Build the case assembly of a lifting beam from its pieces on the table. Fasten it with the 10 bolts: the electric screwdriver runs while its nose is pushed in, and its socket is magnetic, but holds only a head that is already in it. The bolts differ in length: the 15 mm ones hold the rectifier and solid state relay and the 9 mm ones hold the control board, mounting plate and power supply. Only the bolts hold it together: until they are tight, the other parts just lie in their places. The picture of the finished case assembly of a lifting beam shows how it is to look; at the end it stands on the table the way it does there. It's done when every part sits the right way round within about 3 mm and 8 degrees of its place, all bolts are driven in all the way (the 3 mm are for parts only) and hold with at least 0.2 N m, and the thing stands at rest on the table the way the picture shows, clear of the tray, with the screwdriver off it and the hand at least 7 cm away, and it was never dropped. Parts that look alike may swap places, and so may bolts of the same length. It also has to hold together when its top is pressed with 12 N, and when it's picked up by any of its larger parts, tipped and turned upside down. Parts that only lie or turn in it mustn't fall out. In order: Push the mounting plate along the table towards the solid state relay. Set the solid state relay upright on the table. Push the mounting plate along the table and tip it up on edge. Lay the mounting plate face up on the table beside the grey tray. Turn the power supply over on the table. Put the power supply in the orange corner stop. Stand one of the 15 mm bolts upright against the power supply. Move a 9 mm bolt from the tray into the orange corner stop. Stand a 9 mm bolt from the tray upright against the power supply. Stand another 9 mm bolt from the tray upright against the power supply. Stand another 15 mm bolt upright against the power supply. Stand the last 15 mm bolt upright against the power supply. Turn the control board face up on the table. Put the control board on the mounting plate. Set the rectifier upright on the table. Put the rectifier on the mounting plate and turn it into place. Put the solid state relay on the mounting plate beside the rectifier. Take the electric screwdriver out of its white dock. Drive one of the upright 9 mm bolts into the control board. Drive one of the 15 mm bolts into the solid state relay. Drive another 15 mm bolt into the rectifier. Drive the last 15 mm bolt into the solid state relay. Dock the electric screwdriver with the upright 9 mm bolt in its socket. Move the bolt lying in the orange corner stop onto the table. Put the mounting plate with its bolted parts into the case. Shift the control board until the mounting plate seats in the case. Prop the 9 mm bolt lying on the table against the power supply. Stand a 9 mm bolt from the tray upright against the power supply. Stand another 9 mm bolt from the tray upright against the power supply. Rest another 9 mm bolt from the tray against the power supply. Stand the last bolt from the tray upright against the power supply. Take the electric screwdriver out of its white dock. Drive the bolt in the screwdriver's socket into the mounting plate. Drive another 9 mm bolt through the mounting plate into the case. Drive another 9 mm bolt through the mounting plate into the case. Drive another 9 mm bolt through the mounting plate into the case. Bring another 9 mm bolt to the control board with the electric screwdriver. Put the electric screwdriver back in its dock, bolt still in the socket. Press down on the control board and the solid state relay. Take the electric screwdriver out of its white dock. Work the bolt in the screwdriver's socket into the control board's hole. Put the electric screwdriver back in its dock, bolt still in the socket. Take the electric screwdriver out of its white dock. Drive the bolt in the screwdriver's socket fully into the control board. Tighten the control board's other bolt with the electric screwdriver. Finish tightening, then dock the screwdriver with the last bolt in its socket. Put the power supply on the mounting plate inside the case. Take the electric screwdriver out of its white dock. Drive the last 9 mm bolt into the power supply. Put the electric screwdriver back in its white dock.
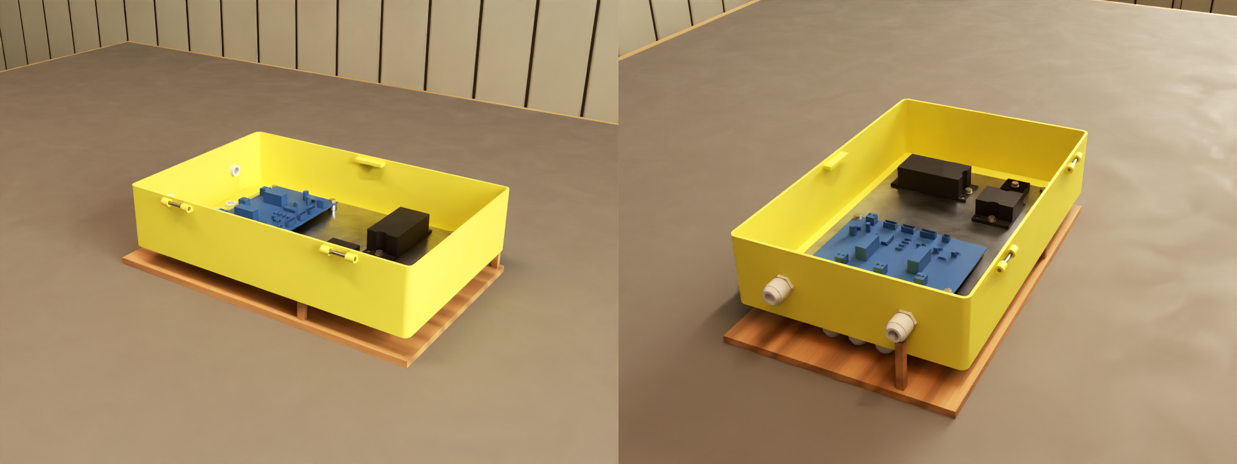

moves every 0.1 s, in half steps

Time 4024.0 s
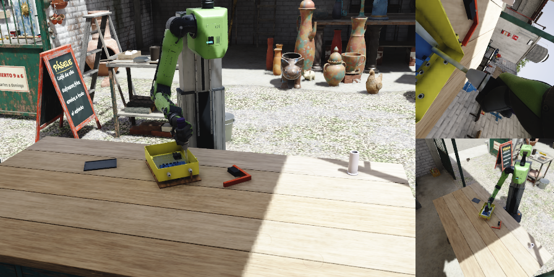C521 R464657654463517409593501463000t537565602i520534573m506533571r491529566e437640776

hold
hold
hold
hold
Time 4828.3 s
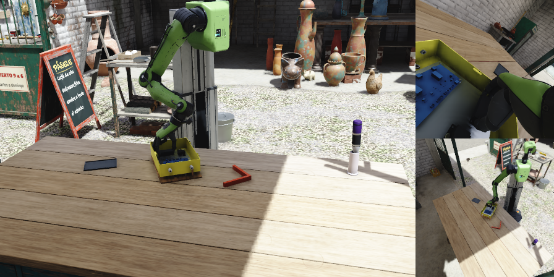C521 R446691709498600502405499469049t515514624i523578625m506578625r490543556e425621771

R501504502t500515498i500493499m500492498
Rt500503500i500498500m500498500
Rt500499500i500501500m500501500
Rt500498500i500503500m500503500
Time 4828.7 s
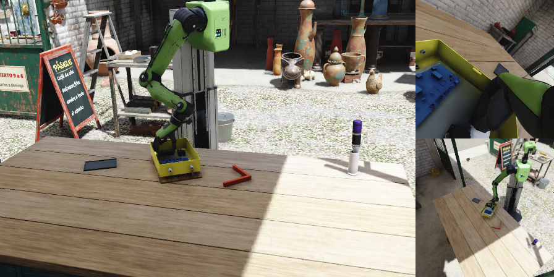C521 R446691709498600502405499469051t515512624i523579626m506578626r490543556e425621771

Rt500497500i500504500m500504500
Rt500496500i500505500m500507500r500499501
Rt500496500i500504500m500508499r500498505
Rt500498500m500509499r500499505
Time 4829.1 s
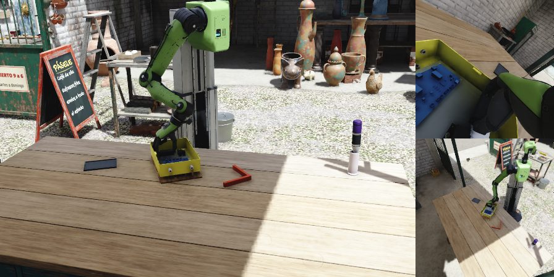C521 R446691709498600502405499469059t515508624i523584625m506580626r490542557e425621771

Rm500509499r500499505
Rr500499505
Rm500507500r500499505
Rt500501500
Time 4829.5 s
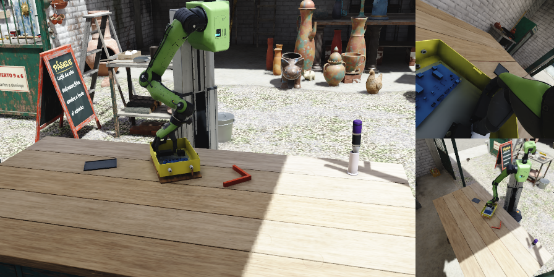C521 R446691709498600502405499468062t515508624i524585625m506584625r490541565e425621771

Rm500507500
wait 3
R500502500
R500498500
R500496500
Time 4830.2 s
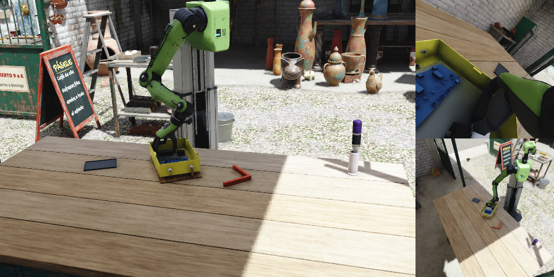C521 R446691709498600502405499469062t515508624i524585625m506586625r490541566e425621771

R500492500
R500488500498500501500
R500482500
R500476500499498503500m499502499
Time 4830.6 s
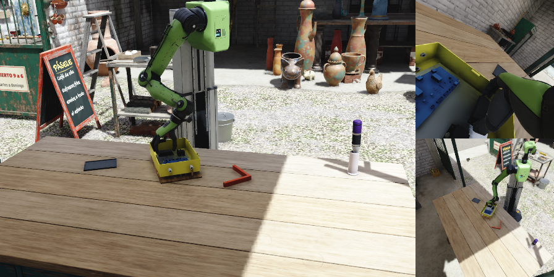C521 R446689709497600501405498469064t515508624i524585625m506589625r490541566e424620771

R503472501499498503500
R503474501499500503500m500499500
R501484502m500497501
R500494500m501496501
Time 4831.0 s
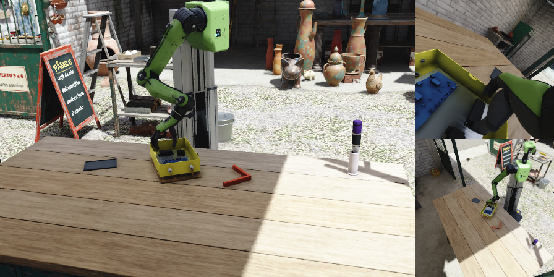C521 R446684709495600500405496468063t515508624i524585625m506589625r490541566e423619770

R500500500500500500500
hold
hold
hold
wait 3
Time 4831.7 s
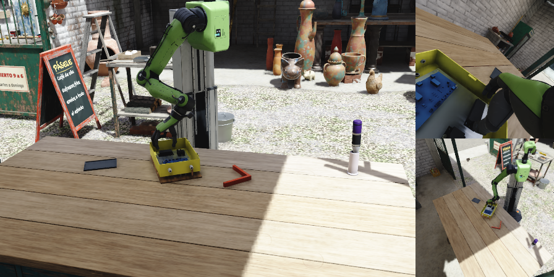C521 R446684709495600500405496468062t515509624i524585625m507586625r490541566e423619770

hold
hold
hold
hold
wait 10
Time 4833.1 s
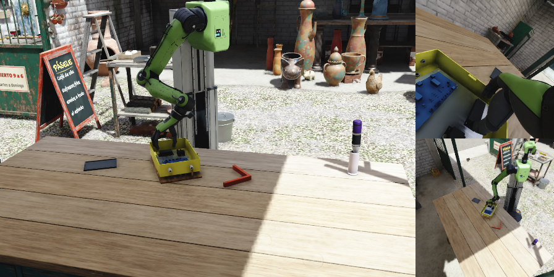C521 R446684709495600500405496468062t515509624i524585625m507586625r490541566e423619770

hold
hold
hold
hold
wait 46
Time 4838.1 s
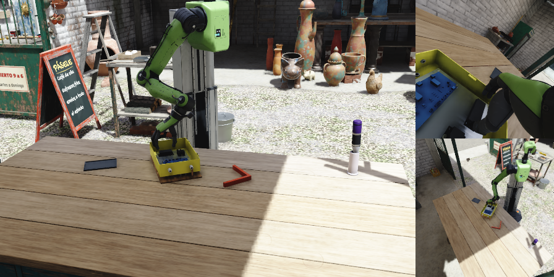C521 R446684709495600500405496468062t515509624i524585625m507586625r490541566e423619770

hold
hold
hold
hold
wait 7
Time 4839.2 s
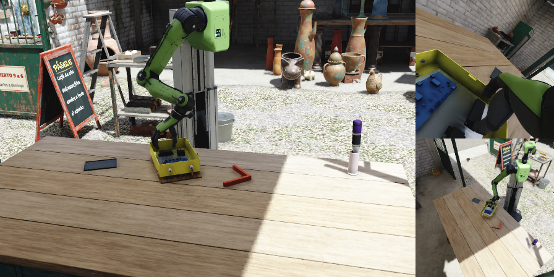C521 R446684709495600500405496468062t515509624i524585625m507586625r490541566e423619770

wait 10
R500496500
R500492500
R500490500498500501500
R500488500499500503500
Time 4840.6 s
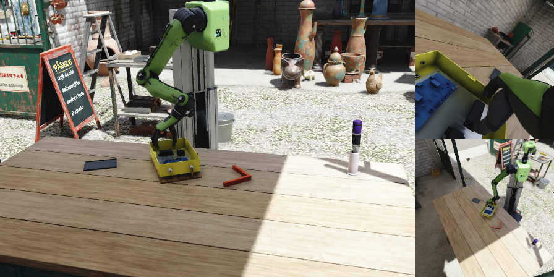C521 R446683709495600500405495468062t515509624i524585625m507586625r490541566e422619770

R500482500
R502476499499500503500
R503478501499500503500
R501486502
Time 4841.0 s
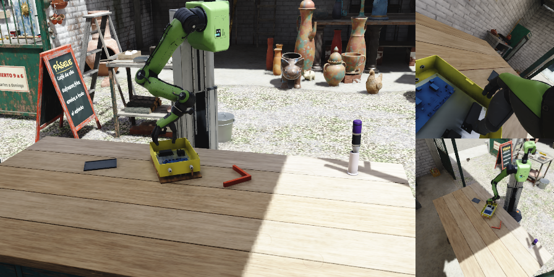C521 R446679709493600499405493468062t515509624i524585625m507586625r490541566e421618769

R500494500
R500498500500500500500
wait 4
Rt500498500i500503500m500501500
Rt500492501i499509501m499505501r500498512
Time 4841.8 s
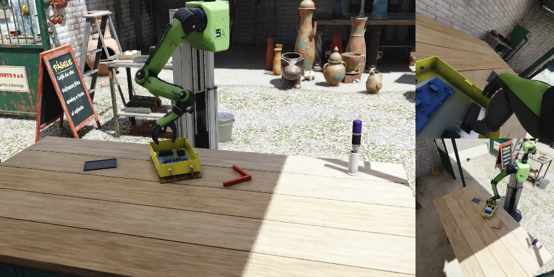C521 R446678709492600499406492468063t515508624i524586625m507586625r490541566e421617769

Rt500485500i498516500m498513501r499504535
Rt500483499i498515499m498517500r498538553
Rt500487498i498510498m498515499r495565541
Rr498554519
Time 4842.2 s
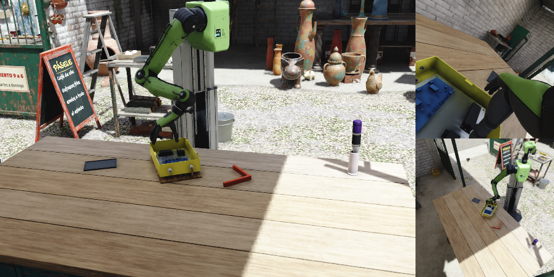C521 R446678709493600499406493468096t515490624i521604625m504603626r486574621e421617769

Ri500502499r501531501
Rr502512498
hold
hold
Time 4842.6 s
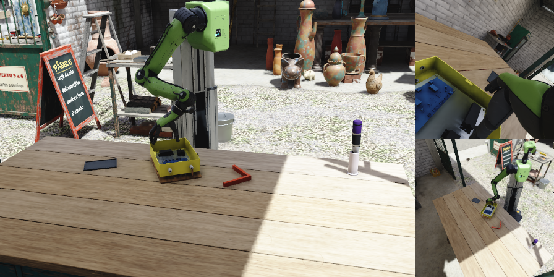C521 R446678709493600499406493468096t515487623i521602625m504606625r488606622e421617769

Rr500501500
hold
hold
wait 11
R500498500
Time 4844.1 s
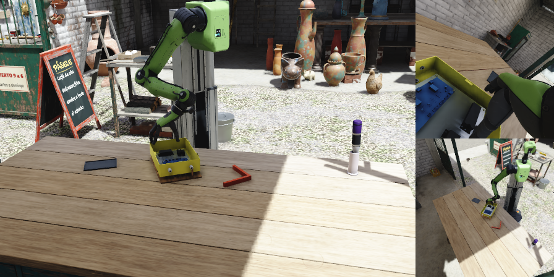C521 R446678709493600499406493468096t515487623i521602625m504606625r488607622e421617769

R500496500500496500500
R500492500500492500500
R500490500500486500500
R500486500500480500500
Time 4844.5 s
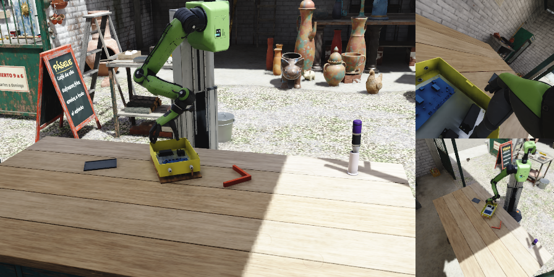C521 R446676709493600498408492461096t515487623i521602625m504606625r488607622e419616769

R502486495500474500500
R509488487502470499500
R516494473504466500500
R522500458507464501500
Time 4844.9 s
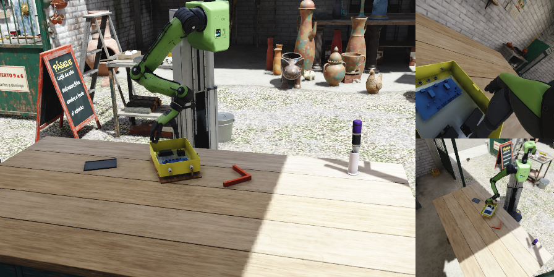C521 R448674705493600499419494442096t515487623i521602625m504606625r488607622e416612768

R525502450507462501500
R525500450506462504500
R523496451504462505500
R523494451504462505500
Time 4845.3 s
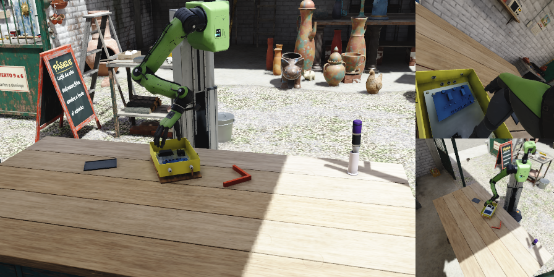C521 R453674695490600501438495422096t515487623i521602625m504606625r488607622e418613764

R523492450503462505500
R521492450501464506500
R519490451502464508500
R517488452500464509500
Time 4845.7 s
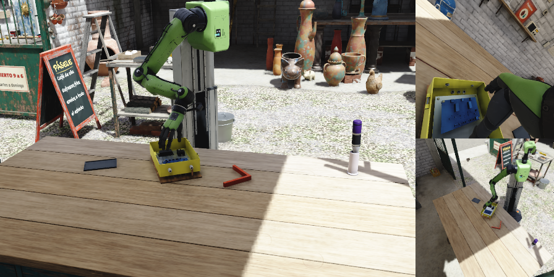C521 R458673685485599500461494408096t515487623i521602625m504606625r488607622e421613759

R517484452498462510500
R517482452498464510500
R517482452497464512500
R517482452497464512500
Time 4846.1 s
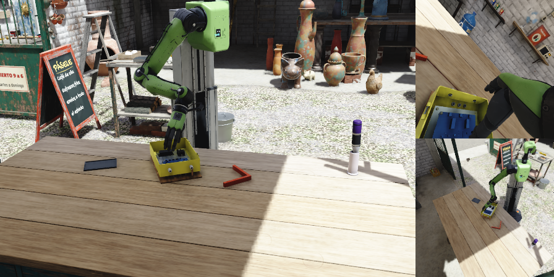C521 R461669675477597493487490401096t515487623i521602625m504606625r488607622e422613755

R517480452495464513500
R514478451493466514500
R514476451494466516500
R513474452492468517500
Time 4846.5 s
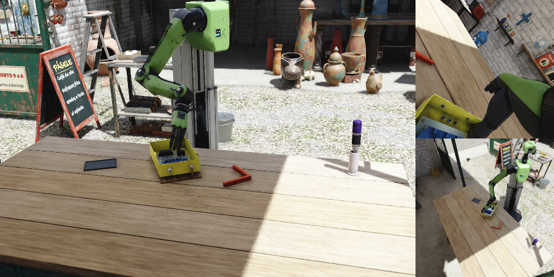C521 R464665664470594483513486402096t515487623i521602625m504606625r488607622e425612751

R514472454492468517500
R511472453491468518500
R511470453489468519500
R509468454489470519500
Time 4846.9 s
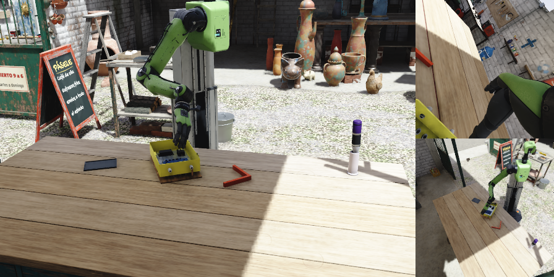C521 R466659654463587468537483409096t515487623i521602625m504606625r488607622e427612748

R512466455487470519500
R511464453488470521500
R509462454486472522500
R508462456486474522500
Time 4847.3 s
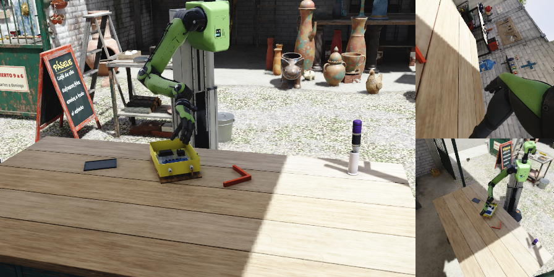C521 R468651644459578453558482420096t515487623i521602625m504606625r488607622e428610744

R508460456484474523500
R508458456484474523500
R506458457482474524500
R507458459482476524500
